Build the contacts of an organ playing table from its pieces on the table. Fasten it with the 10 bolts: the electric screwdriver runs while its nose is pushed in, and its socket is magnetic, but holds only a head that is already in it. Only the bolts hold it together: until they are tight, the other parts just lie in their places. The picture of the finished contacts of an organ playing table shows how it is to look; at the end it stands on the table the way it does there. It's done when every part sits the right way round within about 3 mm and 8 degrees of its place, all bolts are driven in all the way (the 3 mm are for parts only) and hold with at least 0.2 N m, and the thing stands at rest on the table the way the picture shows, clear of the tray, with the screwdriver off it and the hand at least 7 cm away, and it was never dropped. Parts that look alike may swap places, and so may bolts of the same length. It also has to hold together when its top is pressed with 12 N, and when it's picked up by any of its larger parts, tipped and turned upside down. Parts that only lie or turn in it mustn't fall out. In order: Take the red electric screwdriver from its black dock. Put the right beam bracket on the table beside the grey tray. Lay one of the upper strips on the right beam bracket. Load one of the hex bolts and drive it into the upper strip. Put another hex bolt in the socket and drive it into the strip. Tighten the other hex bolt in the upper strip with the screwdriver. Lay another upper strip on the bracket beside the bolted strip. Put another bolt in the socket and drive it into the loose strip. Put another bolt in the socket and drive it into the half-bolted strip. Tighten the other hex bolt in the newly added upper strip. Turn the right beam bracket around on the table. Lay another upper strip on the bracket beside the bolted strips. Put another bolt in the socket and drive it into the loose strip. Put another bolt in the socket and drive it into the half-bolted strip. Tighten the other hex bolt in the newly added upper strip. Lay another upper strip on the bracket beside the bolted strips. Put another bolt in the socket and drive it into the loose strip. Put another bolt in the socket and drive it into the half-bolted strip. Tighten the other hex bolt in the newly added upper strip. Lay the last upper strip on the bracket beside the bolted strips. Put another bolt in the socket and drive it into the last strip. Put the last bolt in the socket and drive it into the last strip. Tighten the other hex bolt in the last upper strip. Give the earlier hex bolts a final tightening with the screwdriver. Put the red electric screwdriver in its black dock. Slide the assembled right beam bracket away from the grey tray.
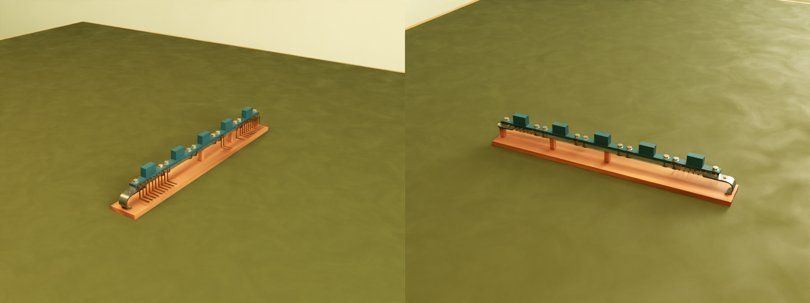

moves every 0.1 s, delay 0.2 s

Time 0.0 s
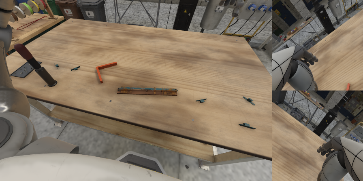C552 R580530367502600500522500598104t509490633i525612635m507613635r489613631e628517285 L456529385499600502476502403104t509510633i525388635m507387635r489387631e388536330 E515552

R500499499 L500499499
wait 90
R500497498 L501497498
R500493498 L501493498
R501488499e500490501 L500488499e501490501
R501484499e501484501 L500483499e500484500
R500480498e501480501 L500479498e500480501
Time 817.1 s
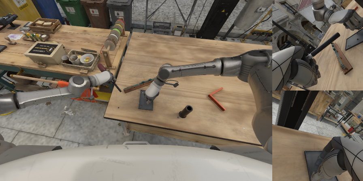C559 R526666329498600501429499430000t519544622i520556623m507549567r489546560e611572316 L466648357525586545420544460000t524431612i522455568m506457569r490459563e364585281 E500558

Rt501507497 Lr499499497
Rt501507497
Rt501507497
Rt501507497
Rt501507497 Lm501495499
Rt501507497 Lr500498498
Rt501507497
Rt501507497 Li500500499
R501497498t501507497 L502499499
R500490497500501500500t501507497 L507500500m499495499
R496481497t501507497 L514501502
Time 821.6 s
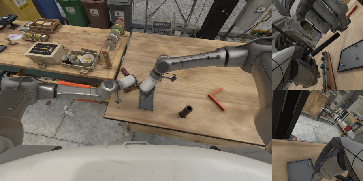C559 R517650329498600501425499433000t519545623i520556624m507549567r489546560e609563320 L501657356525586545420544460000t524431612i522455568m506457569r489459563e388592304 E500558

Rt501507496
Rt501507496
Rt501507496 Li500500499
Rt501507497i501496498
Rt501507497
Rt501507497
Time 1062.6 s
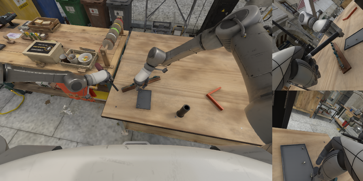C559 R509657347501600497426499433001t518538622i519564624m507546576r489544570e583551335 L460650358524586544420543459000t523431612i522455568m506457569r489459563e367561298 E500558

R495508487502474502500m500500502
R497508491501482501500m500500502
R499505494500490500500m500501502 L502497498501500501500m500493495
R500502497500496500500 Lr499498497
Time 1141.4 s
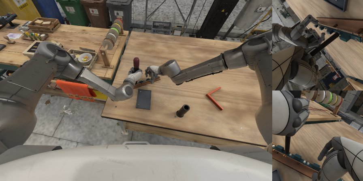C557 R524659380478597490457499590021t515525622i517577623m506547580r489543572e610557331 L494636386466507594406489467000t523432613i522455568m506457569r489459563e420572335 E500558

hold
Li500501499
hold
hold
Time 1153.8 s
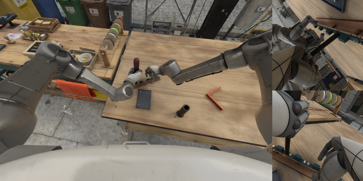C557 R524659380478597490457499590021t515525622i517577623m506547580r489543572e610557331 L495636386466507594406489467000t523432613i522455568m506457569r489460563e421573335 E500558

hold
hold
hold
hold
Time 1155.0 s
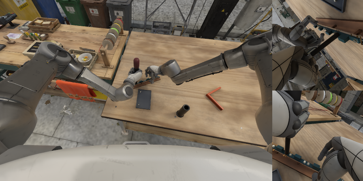C557 R524659380478597490457499590021t515525622i517577623m506547580r489543572e610557331 L495636386466507594406489467000t523432613i522455568m506457569r490459563e421573335 E500558

hold
L499500499501500500500
L497500498502500497500m500493496
L494501496503500494500
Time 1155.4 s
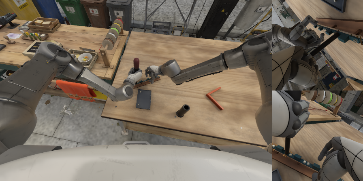C557 R524659380478597490457499590021t515525622i517577623m506547580r489543572e610557331 L495636386466507594406489467000t523432613i522455568m506457569r490459563e421573335 E500558

L491501495504500491500
L489502494505500489500m499493495e493511494
L488502494506500488500
L488503494506500488500i500501499
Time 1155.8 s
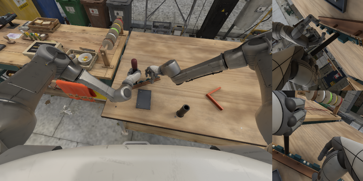C557 R524659380478597490457499590021t515525622i517577623m506547580r489543572e610557331 L493637385467506594406498467000t523432613i522455568m506457569r490459563e418575333 E500558

L489503494506500488500r499497496
L488504494506500488500
L489504495506500489500i500500498
L491504496505500490500
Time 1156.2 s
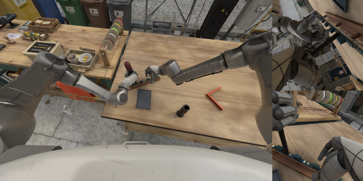C557 R524659380478597490457499590021t515525622i517577623m506547580r489543572e610557331 L488637383467504594407518467000t523432613i522455569m506457569r489459563e414580330 E500558

L494503497503500493500e501508496
L496501498502500496500
L498498498
L498496498
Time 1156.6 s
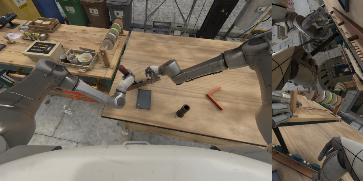C559 R522663374478597491458499591021t515525622i517577623m506547580r489543572e608561324 L483643376469503595411534469000t523432613i522455568m506457569r489460563e410590321 E500558

L499494499
L499493499r500496497
L499493498
L499495498
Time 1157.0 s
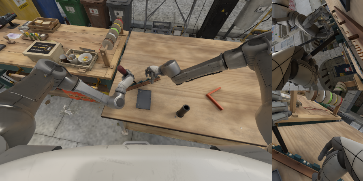C559 R522664374478597491458499591021t515525622i517577623m506547580r489543572e607562324 L482643376469502595411535470000t523432613i522455568m506457569r489460563e410590321 E500558

hold
Lm500493496
hold
hold
hold
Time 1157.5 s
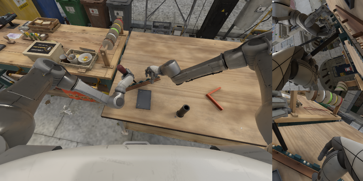C559 R522664374478597491458499591021t515525622i517577623m506547580r489543572e608562324 L482641376469502595411535470000t523432613i522455568m506457569r489459563e409589321 E500558

hold
hold
Lr499496497
hold
Li500501499
hold
hold
Li500500499
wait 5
Lm501493495
Li499500499
Lr500496496
hold
hold
Lm499493496
hold
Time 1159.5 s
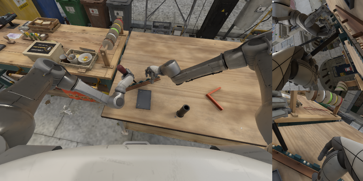C559 R522664374478597491458499591021t515525622i517577623m506547580r489543572e608562324 L482641375469502595411535470000t523432613i522455568m507457569r489459563e409589321 E500558

hold
hold
hold
Li500500499
hold
hold
hold
Lr499496497
Lm500493495
hold
hold
hold
hold
Lr500496497
hold
hold
hold
Li500500498
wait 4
L500498499
R500496499 L499493499499499500500
R499491499 L497485498499499501500
R499481499501501497500 L491475495499498502500r499496496e490482504
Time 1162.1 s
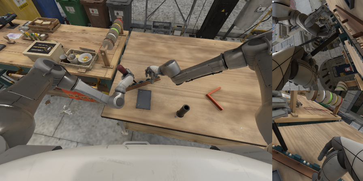C559 R522663374478597491458499591021t515525622i517577623m506547580r489543572e608562324 L482641376468502595411535470000t523432613i522455568m506457569r489459563e409589321 E500558

R499471499503501494500e488463510 L484467493498496503500
R497461498505500489500 L476465491498495504500
R496455498506499485500 L469466489498495504500
R497462498505500486500 L463471487497495505500
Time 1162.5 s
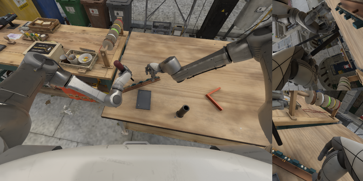C558 R524651380483598494458499591021t515525622i517577623m506547580r489543572e608549332 L479626379464503593412531465000t523432613i522455568m506457569r489459563e406578327 E500558

R498472498503500490500e482468504 L460475487497495505500i500501499e468476491
R500485498502500494500 L458480487497494505500
L457483487497494505500e461487476
R500498499500500499500 L456485487498494505500r500496497
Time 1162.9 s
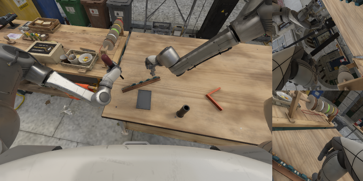C559 R523641374500600501458499591021t515525622i517577623m506547580r489543572e598533329 L461620368458504591412523458000t523432613i522455568m506457569r489459563e392571319 E500558

L455488486498494504500
L455490486497495504500m499492496e471478475
R501499499 L455493486497495505500
L455495486496494505500e475479472
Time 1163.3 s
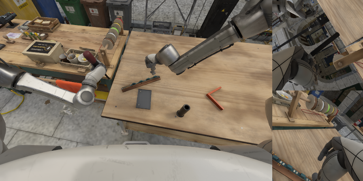C559 R522639374501600501458500591021t515525622i517577623m506547580r489543572e597530329 L440612362450504587415515450000t523432613i522455568m506457569r489459563e375562307 E500558

L455496486496494504500
L455497486496494504500e475486463
L455498486496494504500i499500499
L454499486496494504500
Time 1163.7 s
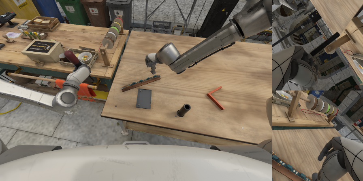C558 R521633376501600501458500591021t515525622i517577623m506547580r489543572e595524331 L418605358443505582418506443000t523432613i522455568m505456569r489459563e361547296 E500558

L455500487496494504500m500493495e486481470
L457502487495493504500
L460503488495493505500e489489471
L468504491495494504500
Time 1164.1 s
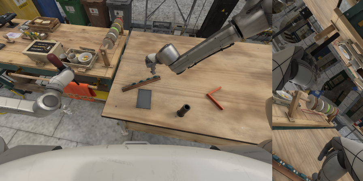C558 R521634377502600501458500591021t515525622i517577623m506547580r489543572e595525332 L398607353436505577423498436000t523432613i522455568m505457569r489459563e353541280 E500558

L479501494496496503500
L490500497r499496496
L498499499499499500500i500500498
hold
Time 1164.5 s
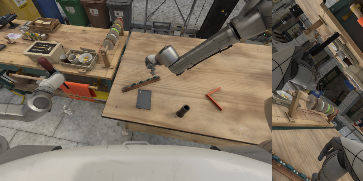C559 R523640374502600501458500591021t515525622i517577623m506547580r489543572e597531330 L387615347430505571429489431000t523432613i522455568m506457569r489459563e351543268 E500558

hold
Lm501493495
Li500500499
hold
Lr500496496
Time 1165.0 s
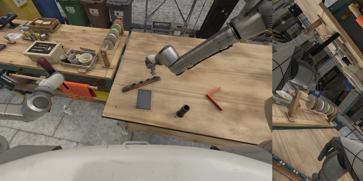C559 R523640374502600501458500591021t515525622i517577623m506547580r489543572e597531329 L386615347430506571429489431000t523432613i522455568m506457569r489459563e351543268 E500558

hold
B499498500
Lm499493496 B498495500
B497490500
L502497498 B496485500
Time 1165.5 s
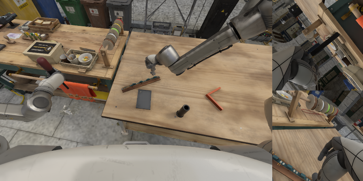C559 R523640374502600501458500591021t515525622i517577623m506547580r489543572e597531329 L387615347430506571429489431000t523432613i522455568m506457569r489459563e351543267 E500558

B494480500
B492476500
B490472500
Lm500493495 B489468500
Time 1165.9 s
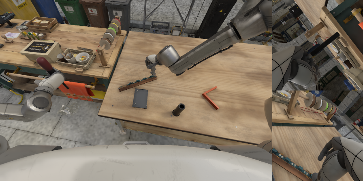C558 R526636375502600501459500591021t515525622i517577623m506547580r489543572e599527329 L390610349430506572428489431000t523432613i522455568m506457569r489459563e352538270 E500558

B488464500
B487459500
B486455500
Lr499496497 B485452500
